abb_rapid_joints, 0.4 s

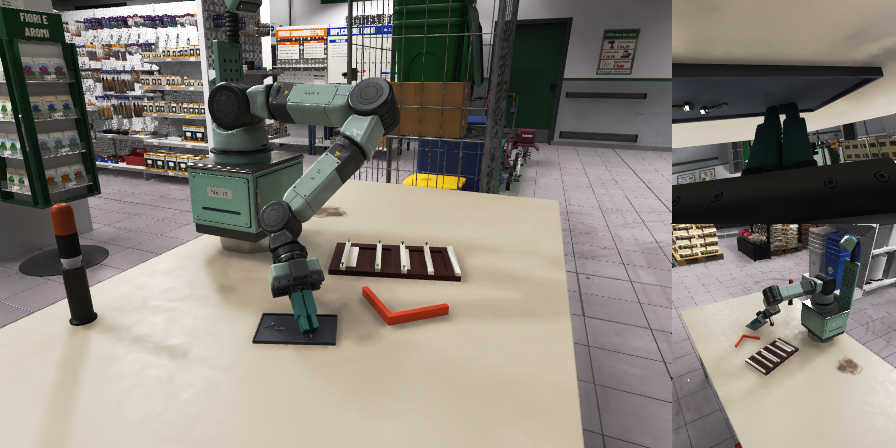R joints -3 85 -44 124 -5 -63 60, 369 -364 21, 56 -53 -64, 69 72 0, 7. Camera 700 -980 450, -39 86 -32, 91 41 0
MoveAbsJ [-2.7,85.1,-44.0,124.2,-5.0,-62.7,59.6], vmax, fine, tool0;
g_MoveTo 6.9;

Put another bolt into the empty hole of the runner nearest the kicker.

MoveAbsJ [-2.8,84.2,-44.2,124.7,-5.9,-62.2,59.8], vmax, fine, tool0;
g_MoveTo 0.0;
